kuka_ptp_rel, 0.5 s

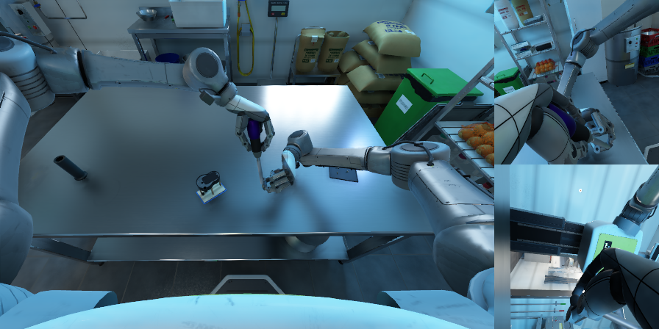R joints 57 40 -90 73 -18 97 -5, 439 -53 130, -39 88 -29, -88 -25 41, 0, tips 19 45 122, 20 57 123, 7 48 68, -11 47 60. L joints 87 49 -90 98 -47 45 149, 494 -24 267, -34 -8 -94, -15 99 -3, 20, tips 16 -34 132, 27 -71 134, 7 -70 133, -12 -46 60. Torso joints 719. Base. Head 0 52. Camera 132 0 650, 61 0 -79, 0 -100 0

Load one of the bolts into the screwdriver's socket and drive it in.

L: PTP_REL {A1 -0.89, A2 -0.33, A3 0.05, A4 0.10, A5 -0.35, A6 -0.46, A7 -1.20}
L: GRIP(5.9)
